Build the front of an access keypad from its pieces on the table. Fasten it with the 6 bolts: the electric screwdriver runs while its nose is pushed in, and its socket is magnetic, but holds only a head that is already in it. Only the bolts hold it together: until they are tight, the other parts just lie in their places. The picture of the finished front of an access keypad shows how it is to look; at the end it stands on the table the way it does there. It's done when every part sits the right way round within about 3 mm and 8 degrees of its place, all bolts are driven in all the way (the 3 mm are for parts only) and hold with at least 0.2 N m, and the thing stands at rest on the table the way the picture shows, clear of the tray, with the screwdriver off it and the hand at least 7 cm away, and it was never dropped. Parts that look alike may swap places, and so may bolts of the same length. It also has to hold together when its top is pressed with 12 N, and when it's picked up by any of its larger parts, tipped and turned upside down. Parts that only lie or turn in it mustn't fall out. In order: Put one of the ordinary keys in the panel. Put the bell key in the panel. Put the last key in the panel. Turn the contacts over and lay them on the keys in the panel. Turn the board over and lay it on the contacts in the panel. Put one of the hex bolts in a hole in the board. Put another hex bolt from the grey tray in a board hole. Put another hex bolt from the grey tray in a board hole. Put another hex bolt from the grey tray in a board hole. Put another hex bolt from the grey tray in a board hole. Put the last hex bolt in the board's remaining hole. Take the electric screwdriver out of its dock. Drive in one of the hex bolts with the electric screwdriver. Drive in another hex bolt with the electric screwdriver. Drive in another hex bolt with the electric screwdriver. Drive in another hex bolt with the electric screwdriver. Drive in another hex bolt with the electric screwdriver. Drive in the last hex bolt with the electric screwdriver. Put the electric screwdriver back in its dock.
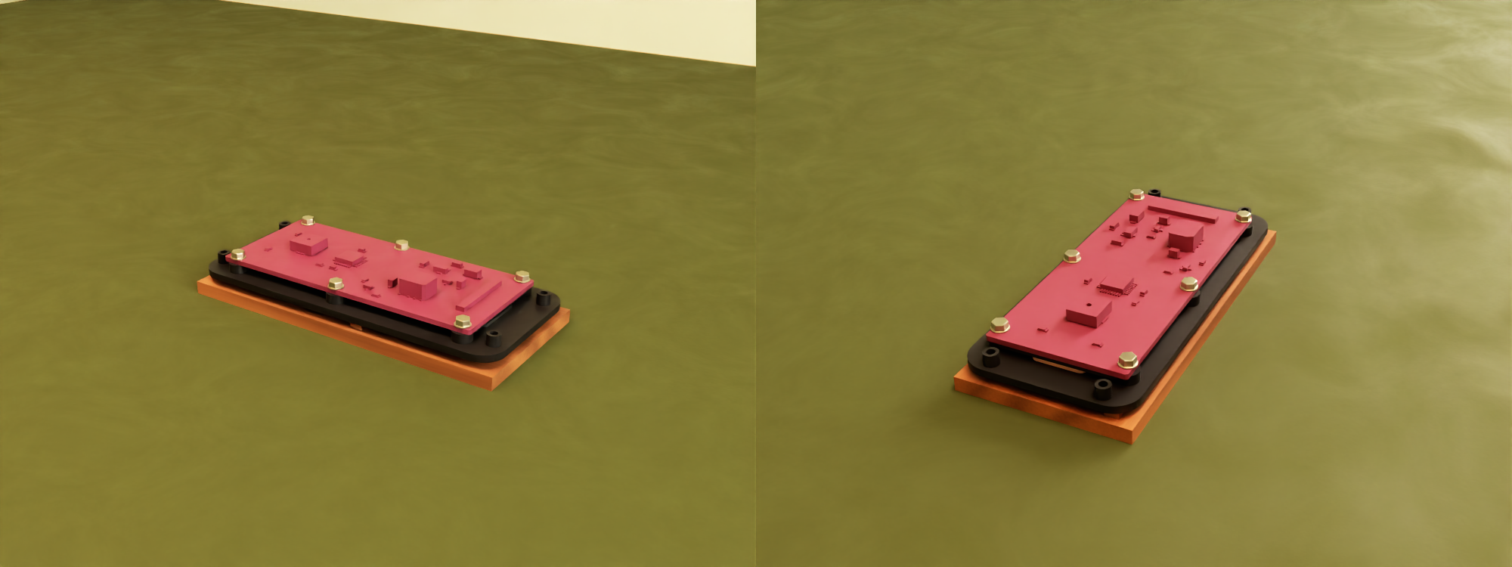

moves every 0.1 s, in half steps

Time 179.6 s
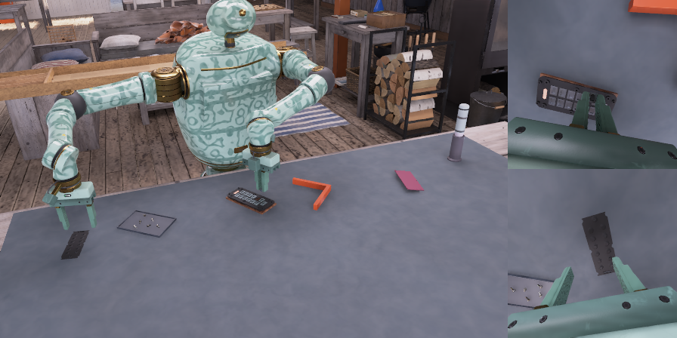C528 R368673502499600501400499494066e352606571 L497674546500600500579500438012e546604596

R475522489 L479522484
R491520495499498501505 L497520495
L503512500
R501502501500500500497
hold
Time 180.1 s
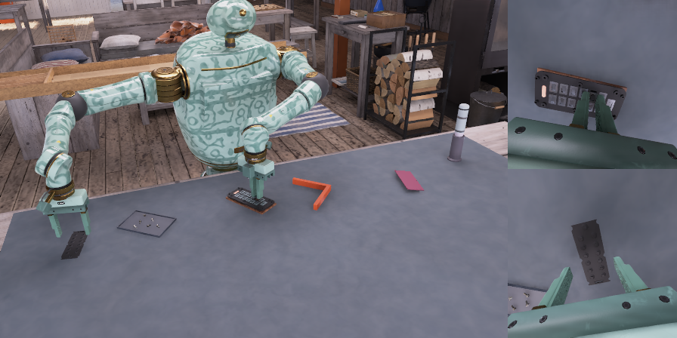C528 R365676500499600501400499492068e353606569 L495678544500600499577500436012e543607595

L500498500
hold
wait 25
L500500503
L499504501
L500506500
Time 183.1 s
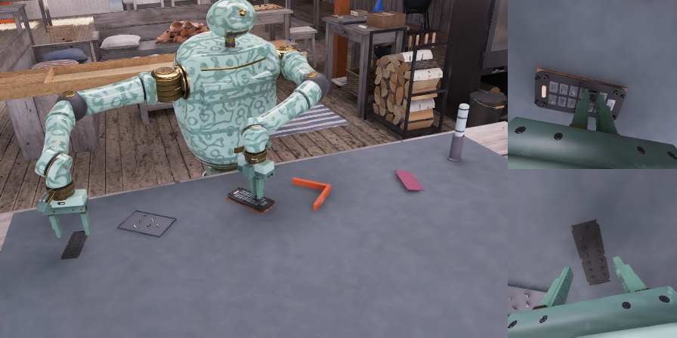C528 R365677500499600501400499492068e353606569 L494679544500600499577500436012e543608595

hold
hold
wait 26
L500500503
hold
hold
